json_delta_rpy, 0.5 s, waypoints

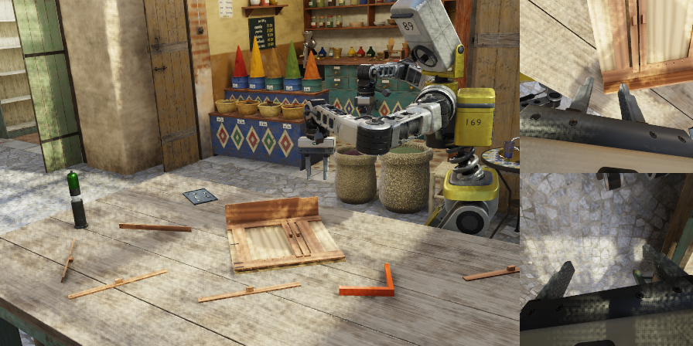R 327 -202 221, -1 1 -100, -1 100 1, 110. L 376 319 175, -1 9 -100, 99 13 0, 40. Base. Camera -72 1771 677, 39 -87 -30, -92 -39 -6

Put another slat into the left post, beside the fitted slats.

{"right": {"position": {"x": 0.1, "y": 0.0, "z": 0.0}}, "left": {"position": {"x": 42.9, "y": 179.4, "z": -36.6}, "rotation": {"roll": 8.4, "pitch": 1.1, "yaw": -12.6}}, "base": {"forward": 0.0, "left": -0.1, "turn_left": 0.0}}
